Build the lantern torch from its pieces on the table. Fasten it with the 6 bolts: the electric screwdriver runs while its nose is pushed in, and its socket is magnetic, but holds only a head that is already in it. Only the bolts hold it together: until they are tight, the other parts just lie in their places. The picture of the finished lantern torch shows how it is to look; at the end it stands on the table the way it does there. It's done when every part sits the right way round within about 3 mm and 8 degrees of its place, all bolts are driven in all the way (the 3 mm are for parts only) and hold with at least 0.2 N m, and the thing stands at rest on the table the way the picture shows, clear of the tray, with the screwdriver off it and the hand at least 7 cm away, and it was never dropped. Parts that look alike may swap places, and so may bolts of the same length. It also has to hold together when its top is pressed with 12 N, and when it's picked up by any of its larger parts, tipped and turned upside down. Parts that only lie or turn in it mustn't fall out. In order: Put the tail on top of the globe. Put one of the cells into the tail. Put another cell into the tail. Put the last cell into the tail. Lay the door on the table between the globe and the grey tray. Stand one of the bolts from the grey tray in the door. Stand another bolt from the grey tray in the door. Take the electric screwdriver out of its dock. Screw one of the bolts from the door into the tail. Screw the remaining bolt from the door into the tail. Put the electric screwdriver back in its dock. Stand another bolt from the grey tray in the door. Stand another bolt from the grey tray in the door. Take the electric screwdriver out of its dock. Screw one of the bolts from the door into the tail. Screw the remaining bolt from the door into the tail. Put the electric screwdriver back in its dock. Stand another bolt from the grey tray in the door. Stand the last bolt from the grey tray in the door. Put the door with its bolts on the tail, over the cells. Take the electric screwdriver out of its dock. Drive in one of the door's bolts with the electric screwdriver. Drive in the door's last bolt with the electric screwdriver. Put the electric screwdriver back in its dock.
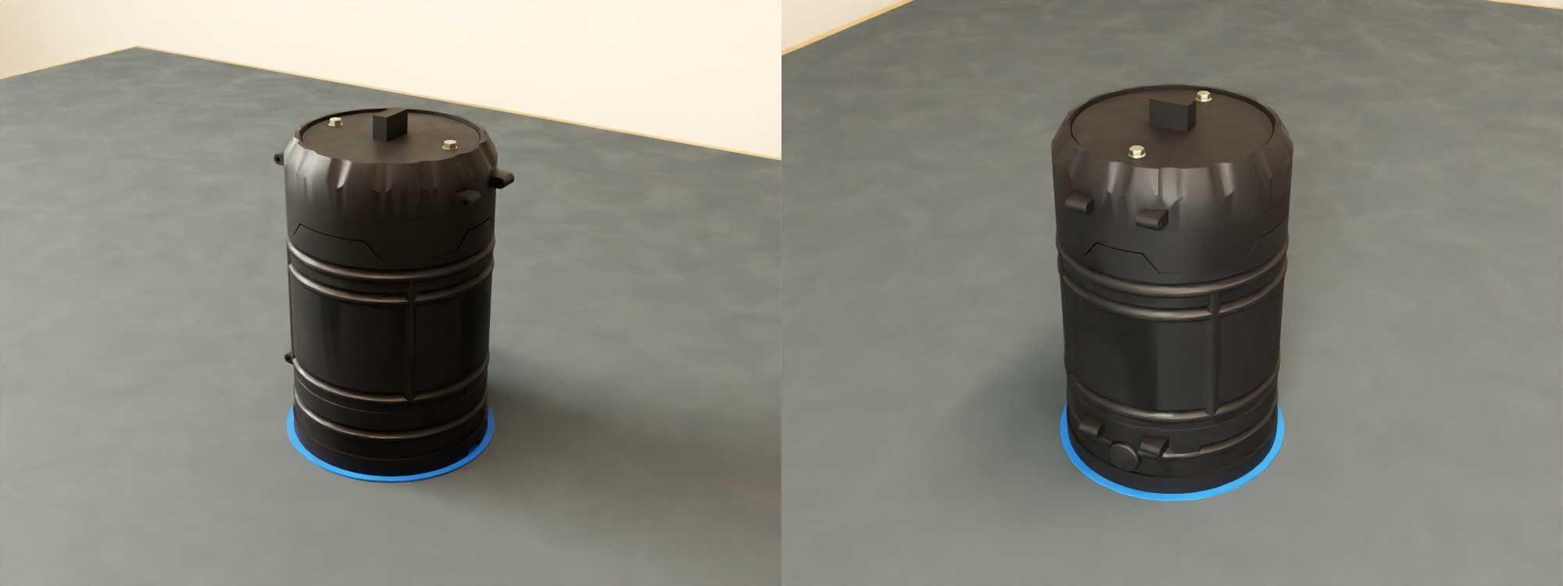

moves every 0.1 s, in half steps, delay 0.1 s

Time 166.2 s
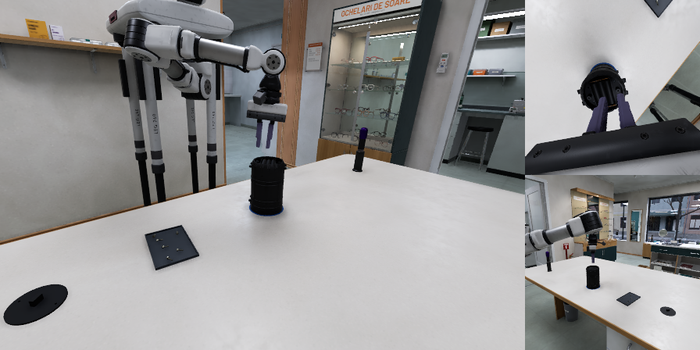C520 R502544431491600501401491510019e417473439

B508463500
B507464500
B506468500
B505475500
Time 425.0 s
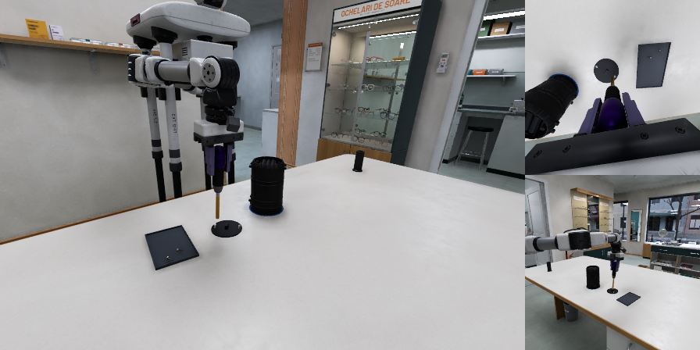C520 R475554398494599508425500434035e410492454

hold
hold
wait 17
R499500498
R495504494
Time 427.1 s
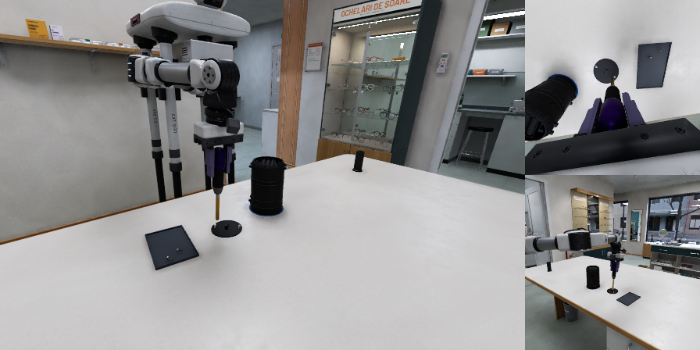C520 R475554398494600508425500434035e410492454

R492508491
R494506492
R497504497
R500504500
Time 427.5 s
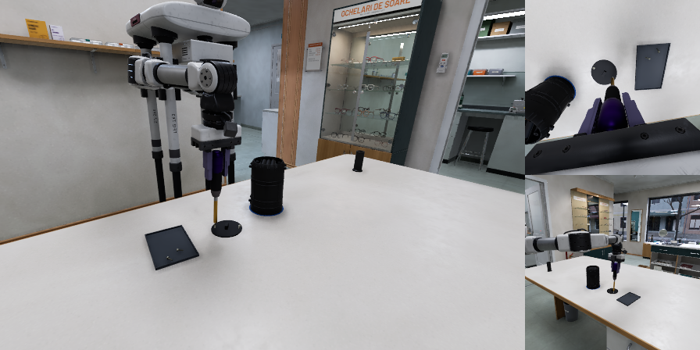C520 R473555396494600508425500434035e410493454

R500504500
R500504500
R500504500
R501504502
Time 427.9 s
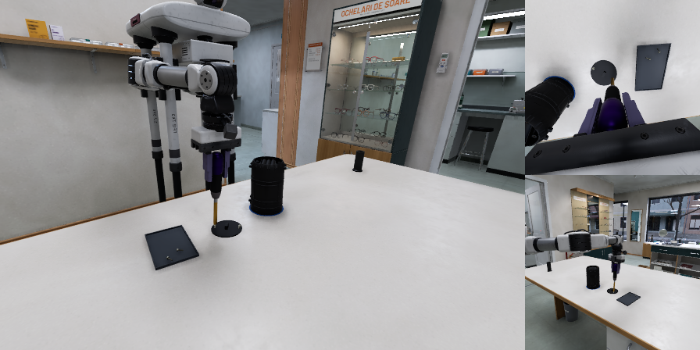C520 R473557396494600508425500434035e410494453

R500502500501500502500
R505502496505500503500
R508500494507500505500
R509500492505500506500
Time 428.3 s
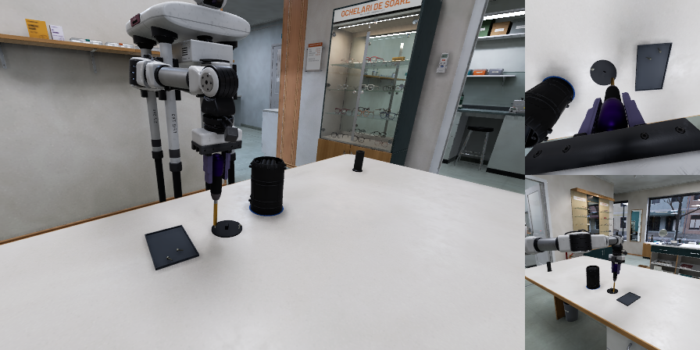C520 R474557396492599511425501434035e413494452

R508500491504500505500
R512502487508500506500
R512502487511500509500
R511502491
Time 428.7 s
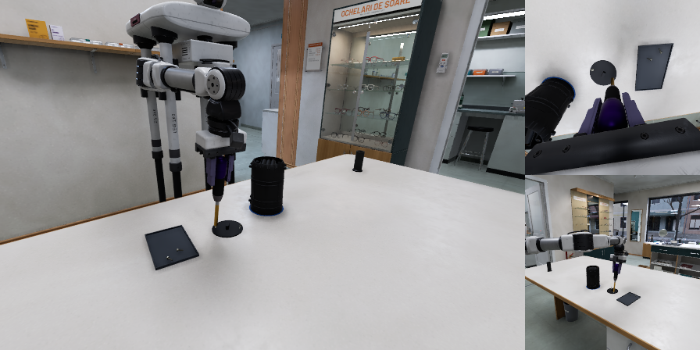C520 R476558393488598515425501434035e418494450

R503500497
hold
hold
hold
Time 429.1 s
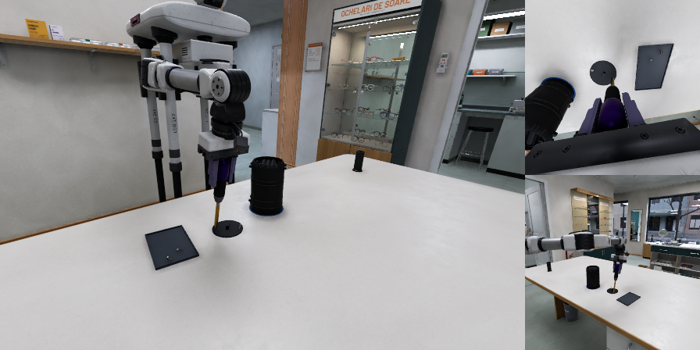C520 R477558393486598517425500434035e422495449

hold
hold
hold
hold
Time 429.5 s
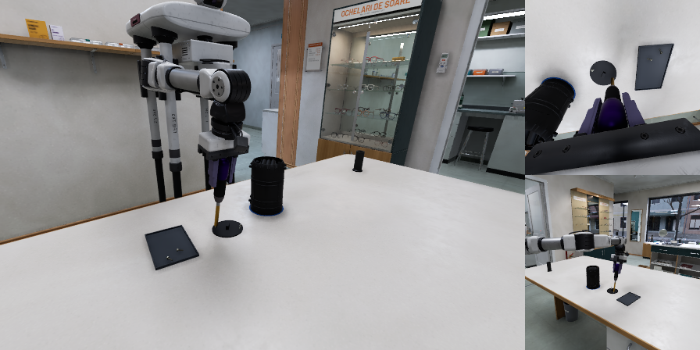C520 R477558393486598517425500434035e422495449

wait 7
R501500502498500501500
R504500505496500501500
R506502508494500502500
R504504505496500501500
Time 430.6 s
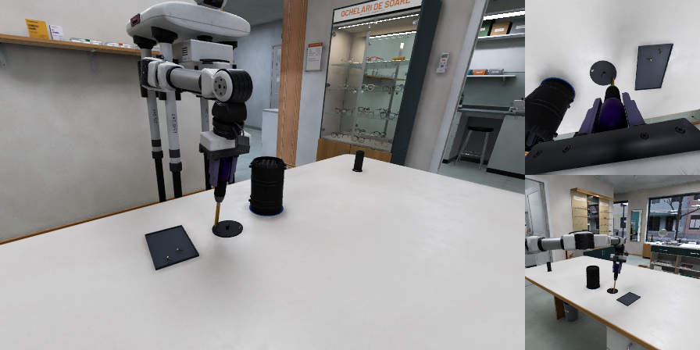C520 R477558394484598514425498434035e422494449

R501506502
R499510498
R499510498
hold
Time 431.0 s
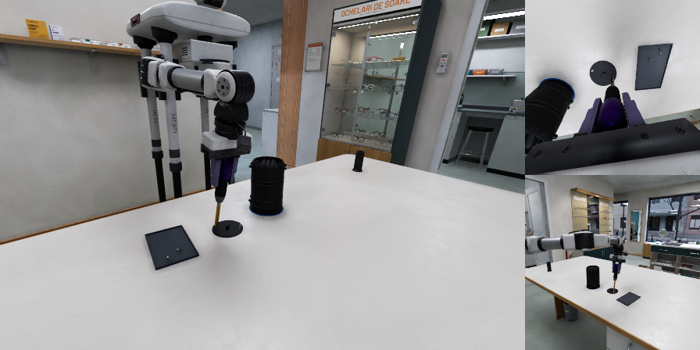C520 R477559394484598514425497434035e422494449

hold
R499508498
R499506498
R497500500
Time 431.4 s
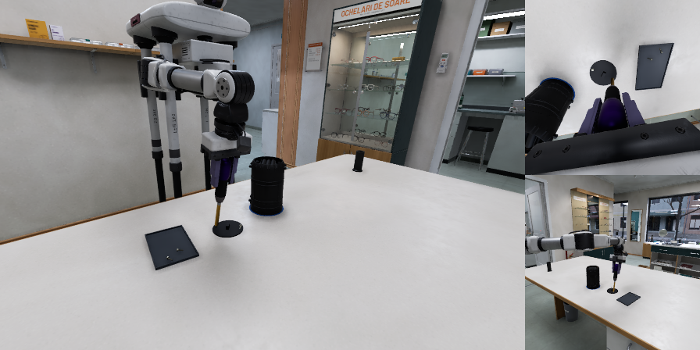C520 R477559394484598515425498434035e422494449

R497496500
R499492498
R500488497
R500482497
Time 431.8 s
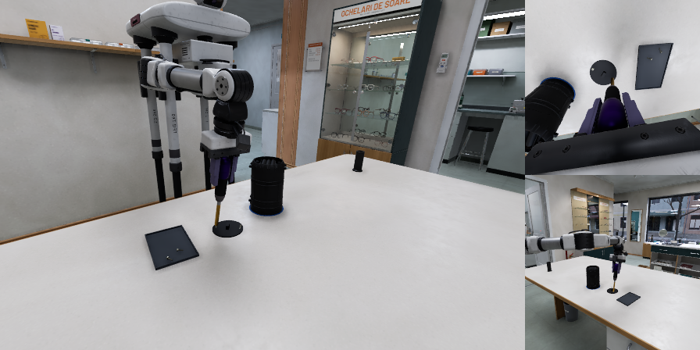C520 R477558394484598514425497434035e421494449

R502480499
hold
hold
hold
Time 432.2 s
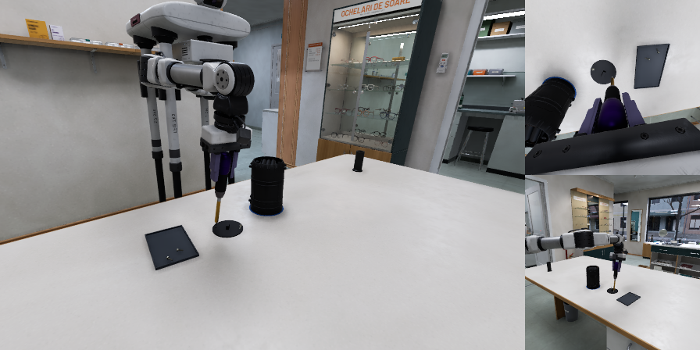C520 R477555394484598514425497434035e422492449

hold
hold
hold
hold
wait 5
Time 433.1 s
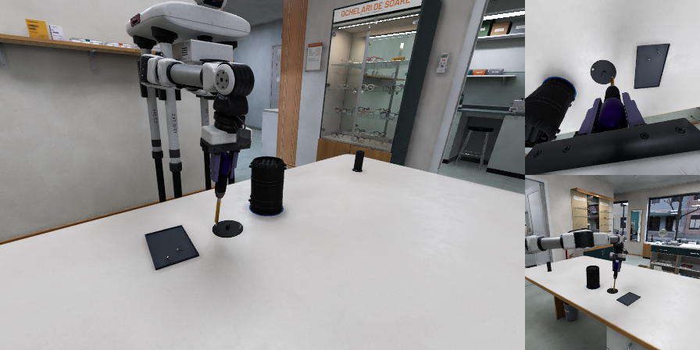C520 R477555394484598514425497434035e422492449

hold
hold
hold
hold
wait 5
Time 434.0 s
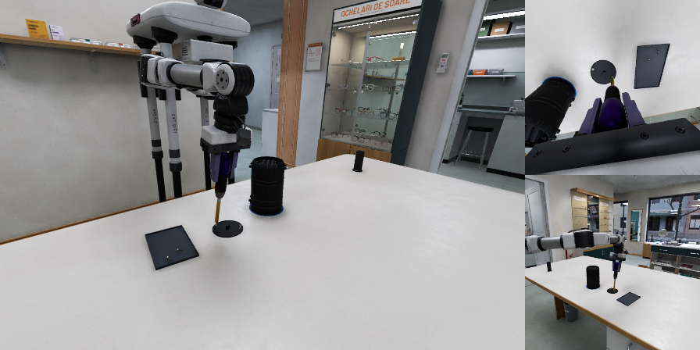C520 R477555394484598514425497434035e422492449

hold
hold
hold
hold
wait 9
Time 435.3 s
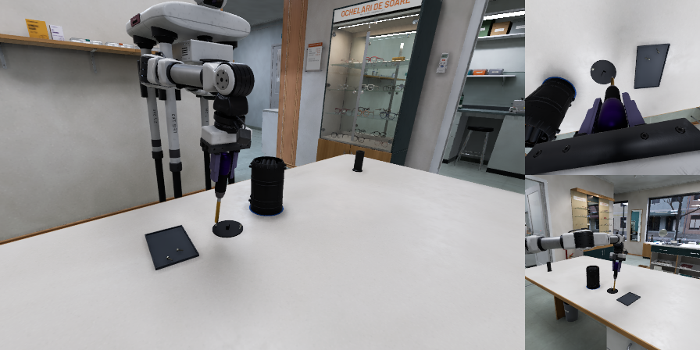C520 R477555394484598514425497434035e422492449

hold
hold
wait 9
R502494499500496500500
R505476496502484496500
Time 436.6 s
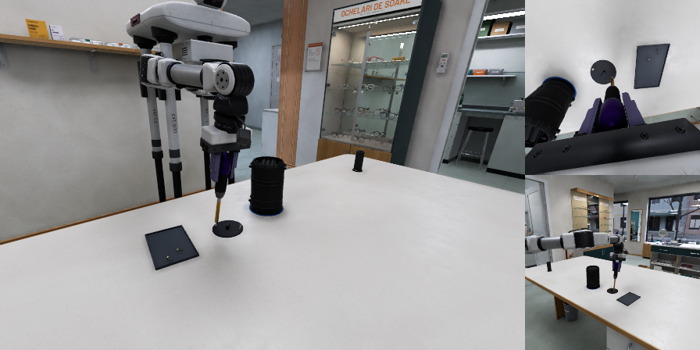C520 R477555394484598514425497434035e422492449

R508450494502468493500
R510422497504448489500
R514400504505434488500
R516390510504426486500
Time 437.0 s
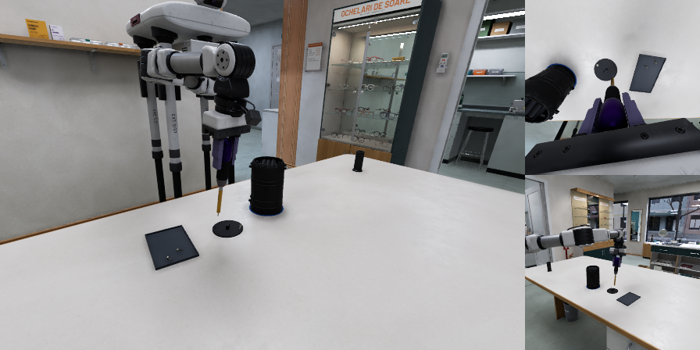C520 R480541393487599511451503413035e422486450

R519390516504422486500e500440513
R522396523505420488500e503436516
R532406531504420489500
R543430542502420487500
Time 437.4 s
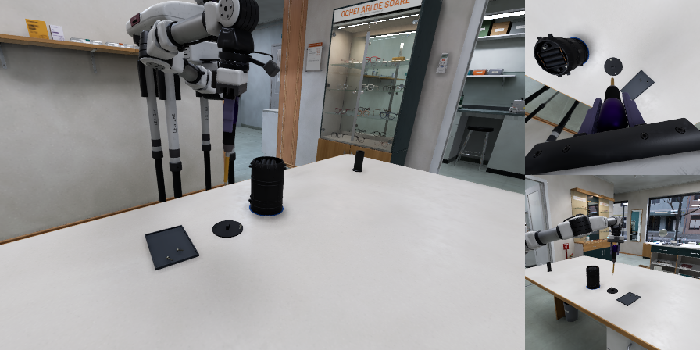C520 R483522397490599508498508400035e422477452

R554452554502420487500
R564472566501420489500
R573482577499420490500
R582484580498422491500
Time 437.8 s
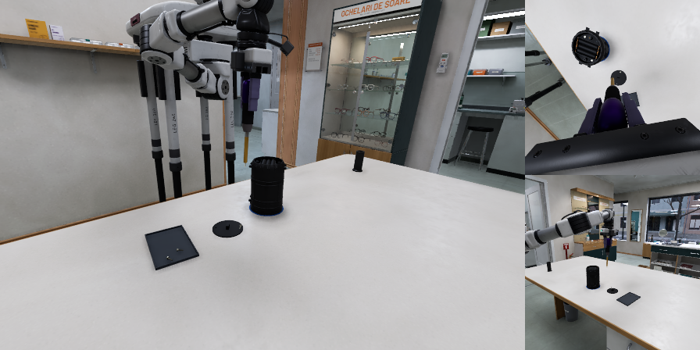C520 R495513408495600504553506415035e422474453

R583480579499422493500
R579480574498424494500
R566488565498434494500
R539508540499458496500
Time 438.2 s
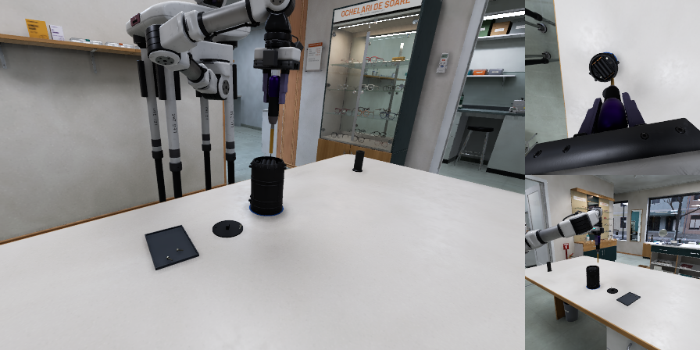C520 R511510424499600500589501455035e428474452

R517526517500482497500
R503524503
hold
hold
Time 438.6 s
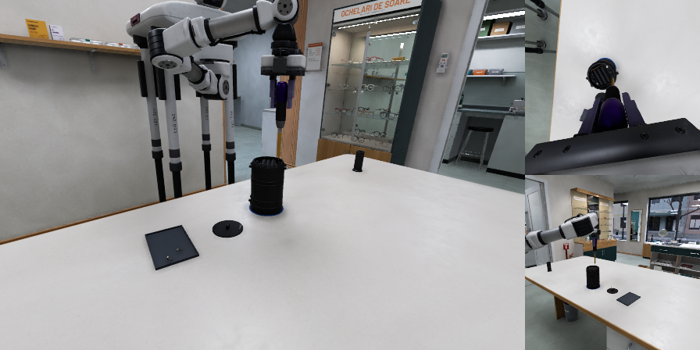C520 R515514428500600500594500467035e429477450

R500498500
hold
hold
hold
hold
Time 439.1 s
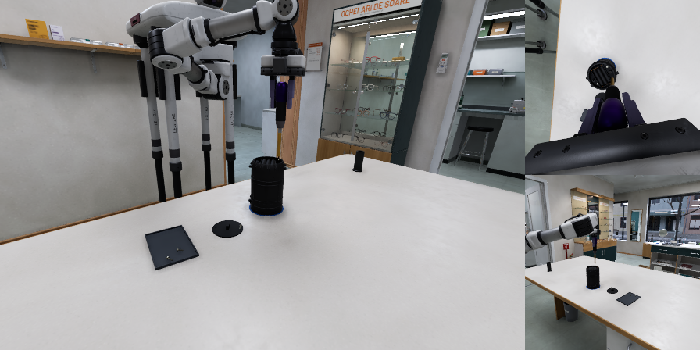C520 R515514428500600500594500467035e429477450

hold
hold
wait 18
R499502498
R497508497
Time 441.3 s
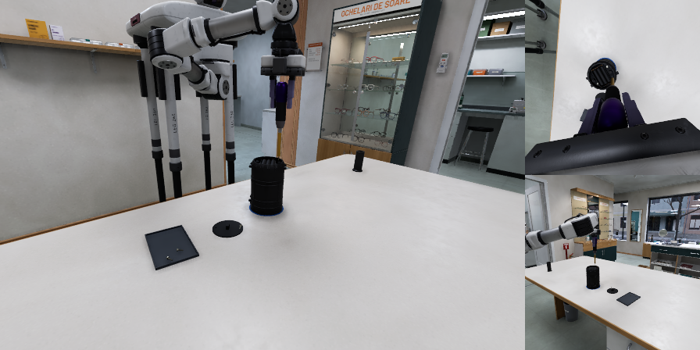C520 R515514428500600500594500467035e429477450

R499518498
R500522500
R500522500
R500518500
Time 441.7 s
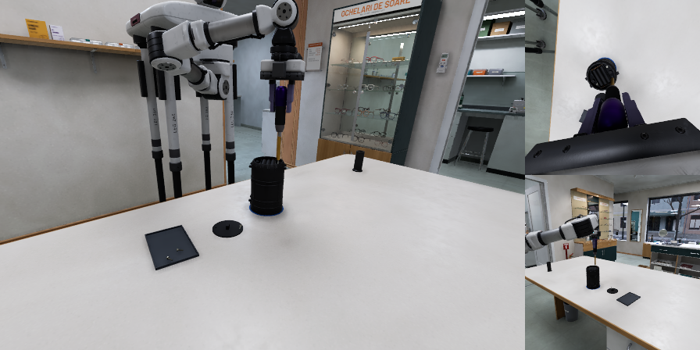C520 R514518427500600500594500467035e428479450

R498512501
R498508501
R498506501
R500506500
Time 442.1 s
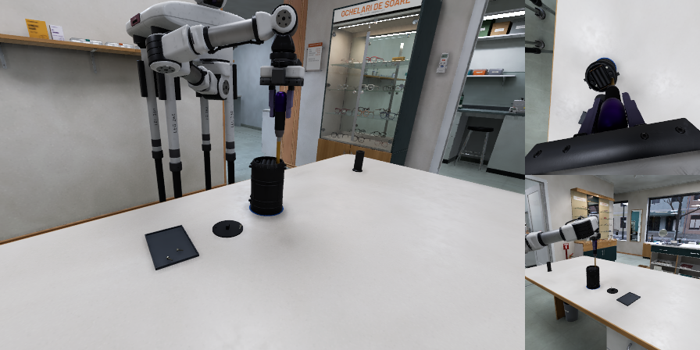C520 R514521428500600500594500467035e428480450

R500506500
R500506500
R500506500
R498504501
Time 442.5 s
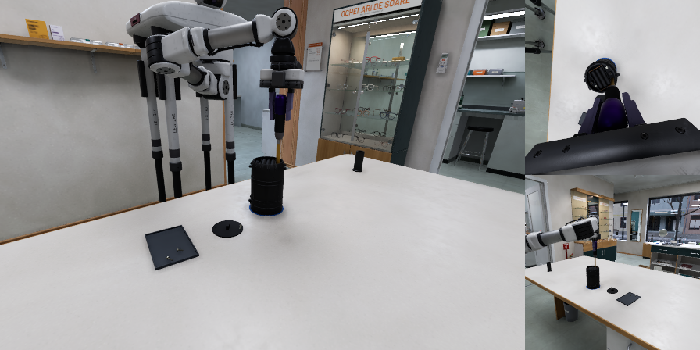C520 R514522428500600500594500467035e428481449

R498502501
hold
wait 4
R499504498
R499508498
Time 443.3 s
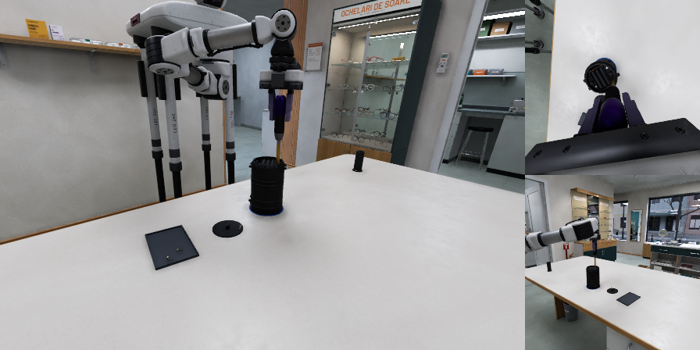C520 R514523428501600500594499467035e427481449

R499510498
R500512500
hold
hold
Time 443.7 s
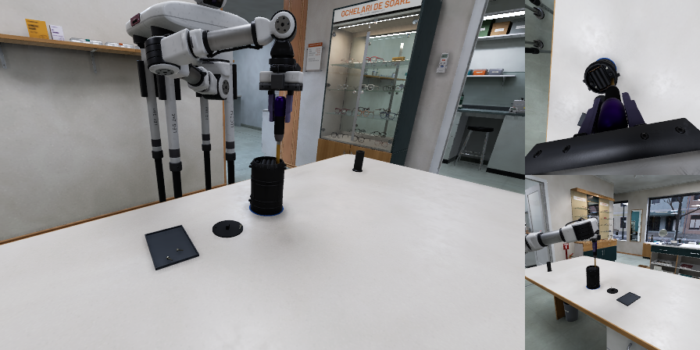C520 R514524428501600500594499467035e427482449

R502508499
hold
R500510497
hold
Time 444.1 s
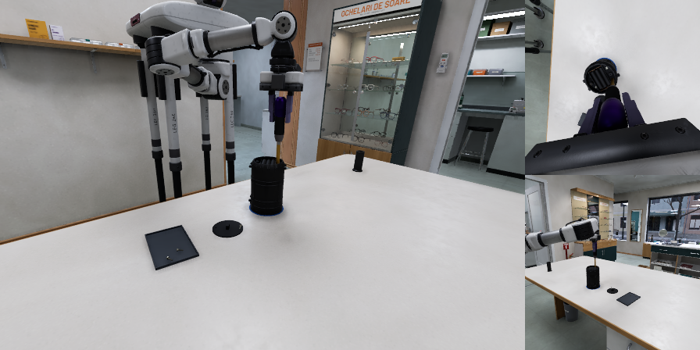C520 R514524428500600500594500467035e428482449

hold
hold
R500510500
hold
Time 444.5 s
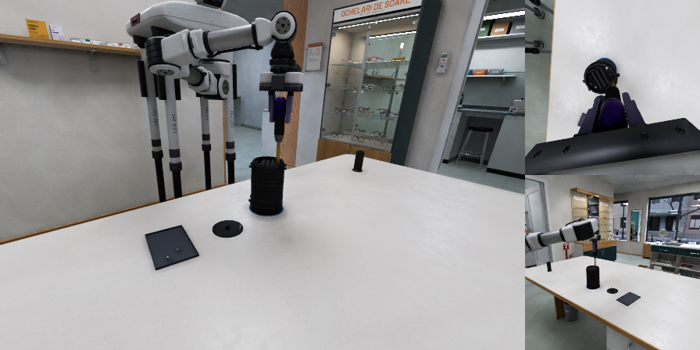C520 R514524428501600500594499467035e428482449

hold
hold
hold
hold
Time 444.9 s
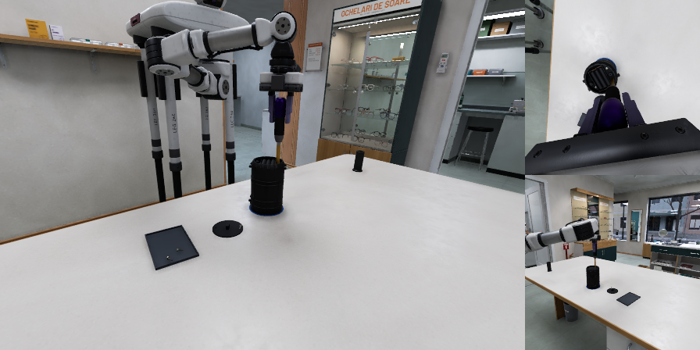C520 R514524428501600500594499467035e427482449

R500510500
hold
hold
hold
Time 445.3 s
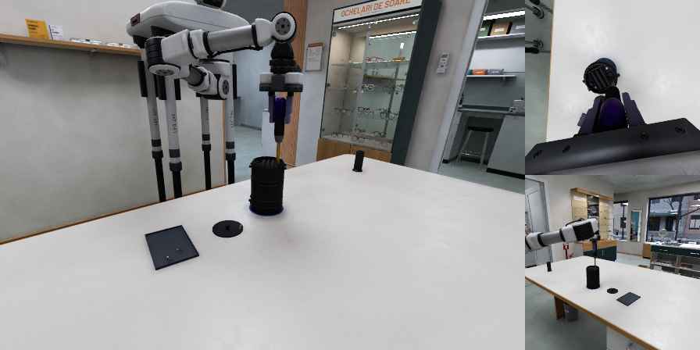C520 R514524428501600500594499467035e427482449

R500510500
hold
R500510500
hold
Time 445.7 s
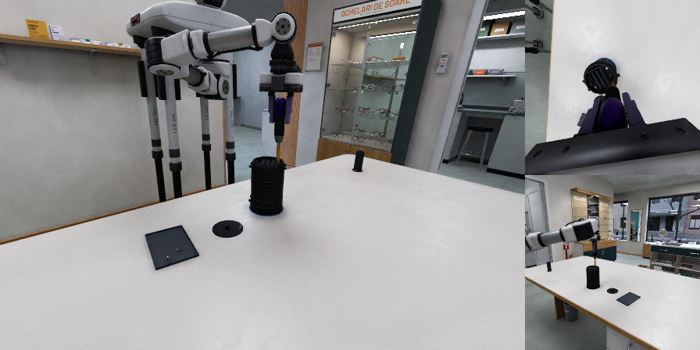C520 R514525428501600500594499467035e427482449

hold
hold
hold
hold
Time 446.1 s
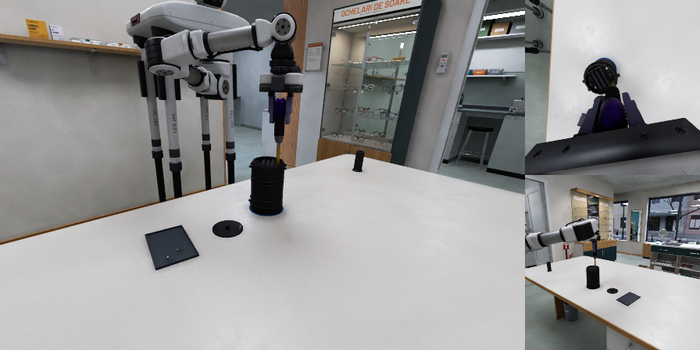C520 R514525428501600500594499467035e427482449

hold
hold
hold
hold
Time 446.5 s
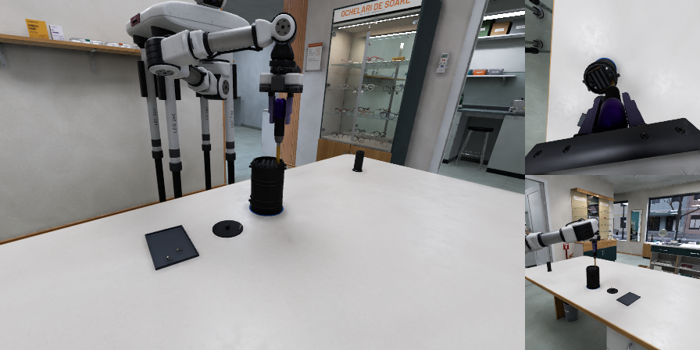C520 R514525428501600500594499467035e427482449

hold
hold
hold
hold
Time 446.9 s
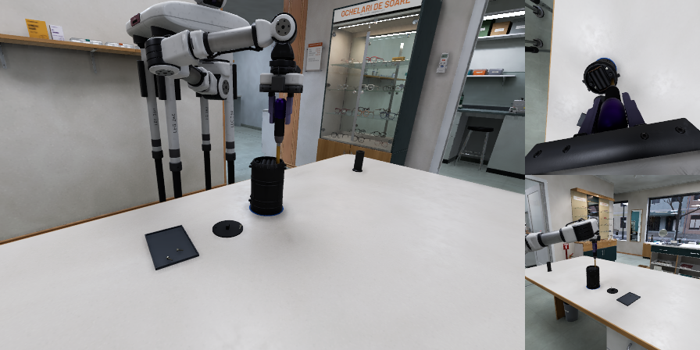C520 R514525428501600500595499467035e427482449

hold
hold
hold
hold
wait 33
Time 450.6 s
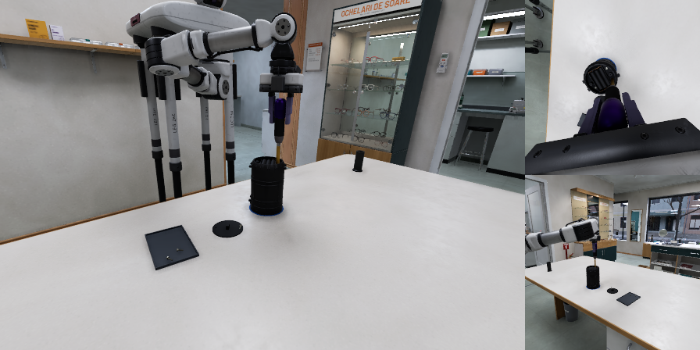C520 R514525428501600500594499467035e427482449

hold
hold
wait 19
R500502500
R499486498
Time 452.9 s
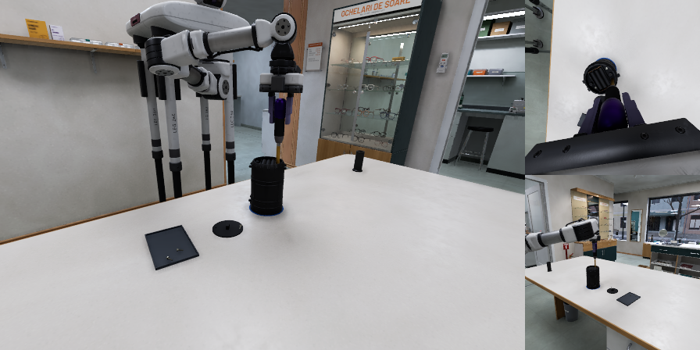C520 R514525428501600500594499467035e427482449

R496464495501504502500
R491440487500516503500
R479430473498532504500
R459450446497552505500
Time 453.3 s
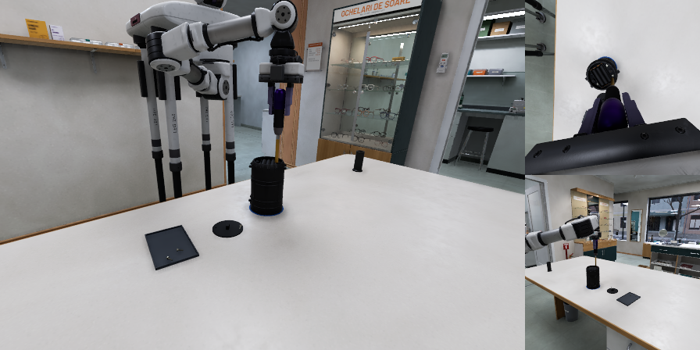C520 R512515425499600500590501457035e428476451

R445486426498566507500
R446532425498574507500
R457568437497576508500
R467592449494572508500
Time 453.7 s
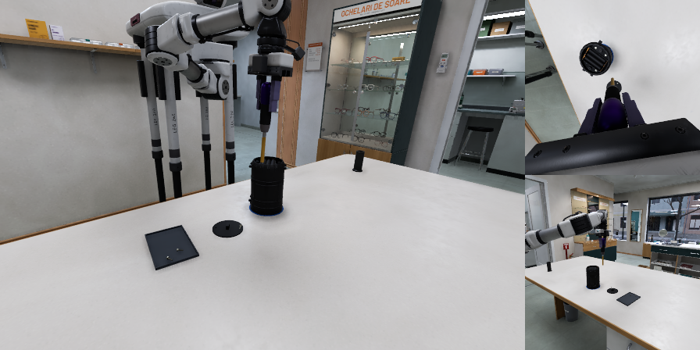C520 R503517412495600500564504423035e427474452

R474602457494570508500
R475604464492566506500
R478600471492560506500
R482592479494546505500
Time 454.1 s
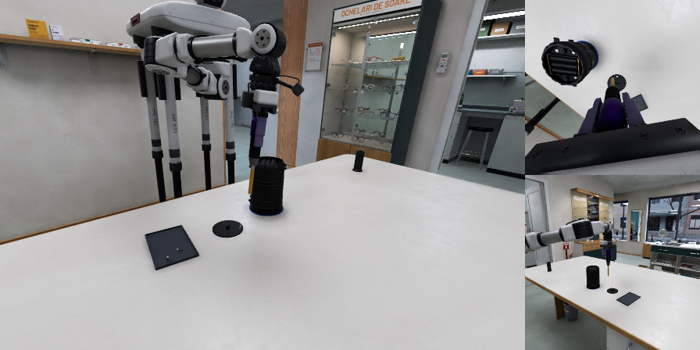C520 R497538403489599500520502402035e426481450

R487580488495530504500
R492562494497514503500
R495540497
R499518498
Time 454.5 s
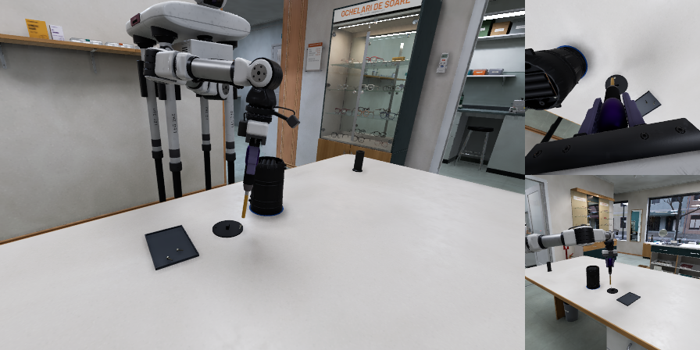C520 R495554401487599500501500400035e425489448

hold
hold
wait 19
R497500500
R495502497
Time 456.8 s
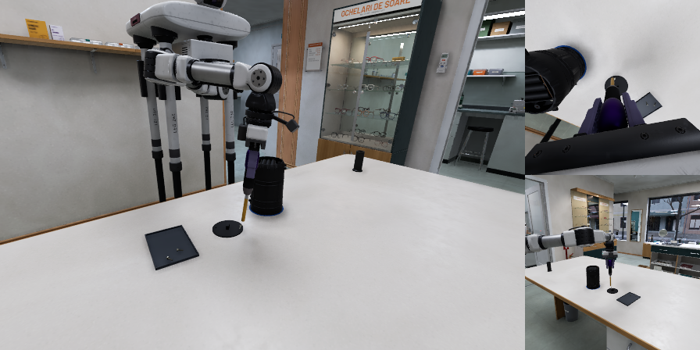C520 R495555401487599500501500400035e425489448

R493504495498500501500
R496504495
R499504498
R499504498
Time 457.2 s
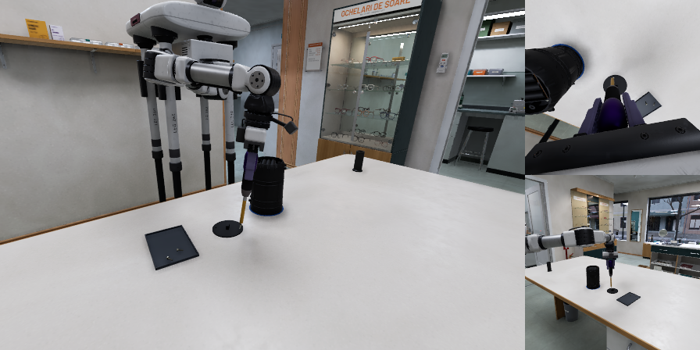C520 R494556400486599499501499400035e425490448

R499504498
hold
R500502500
R500502500
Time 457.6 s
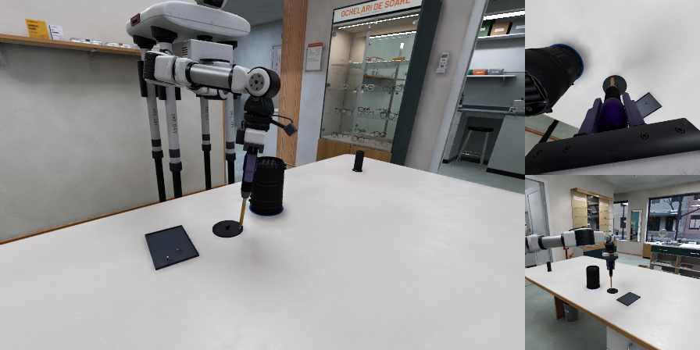C520 R494557400486599499501499400035e425490448

R503502500498500501500
R508504501498500504500
R511504501501500507500
R510504502501500507500
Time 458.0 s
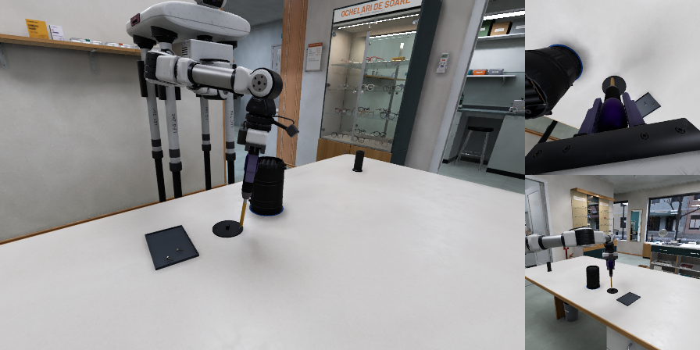C520 R495557400484599498502498400035e426490448

R507504502501500504500
R510504502500500506500
R511504501501502507500
hold
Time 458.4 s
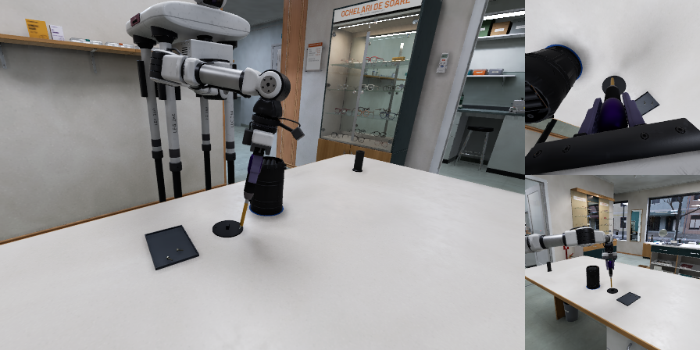C520 R497558400479598497502497400035e430490447

R503502500
hold
hold
hold
hold
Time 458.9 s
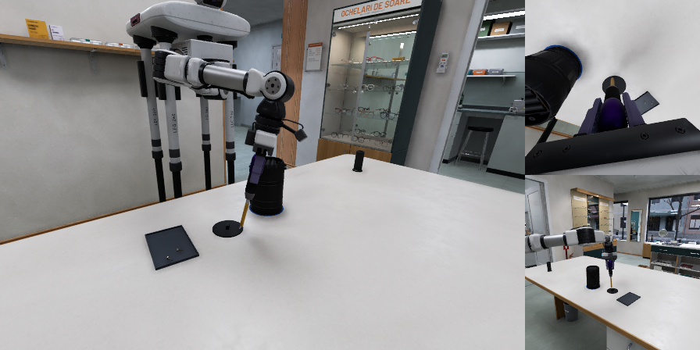C520 R497558400477597497501498400035e433490447

hold
hold
hold
hold
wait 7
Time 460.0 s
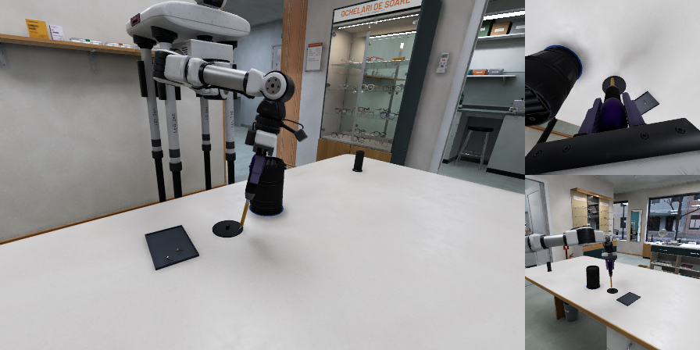C520 R497558400477597497501498400035e433490447

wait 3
R503502497503500500500
R514508488509500511500
R526512481514502520500
R523514483511502517500
R509512492
